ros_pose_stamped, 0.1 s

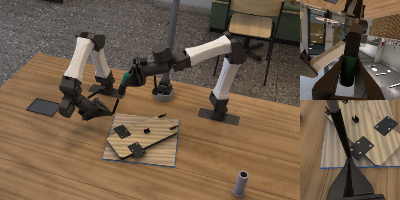R 320 -161 106, -17 70 -69, 95 31 9, 1. L 287 -95 271, 35 -91 -22, 94 34 5, 30. Camera 1355 363 1150, -73 -24 -64, -32 95 1
right_pose: {position: {x: 0.3198, y: -0.1607, z: 0.1056}, orientation: {x: -0.524, y: -0.756, z: -0.263, w: 0.293}}
right_gripper: {position: 0.0015}
left_pose: {position: {x: 0.2871, y: -0.0952, z: 0.2706}, orientation: {x: 0.461, y: 0.630, z: -0.341, w: 0.523}}
left_gripper: {position: 0.0296}

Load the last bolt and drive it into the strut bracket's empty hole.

right_pose: {position: {x: 0.3217, y: -0.1607, z: 0.1057}, orientation: {x: -0.503, y: -0.771, z: -0.249, w: 0.302}}
right_gripper: {position: 0.0000}
left_pose: {position: {x: 0.2875, y: -0.0958, z: 0.2712}, orientation: {x: 0.485, y: 0.614, z: -0.345, w: 0.518}}
left_gripper: {position: 0.0196}
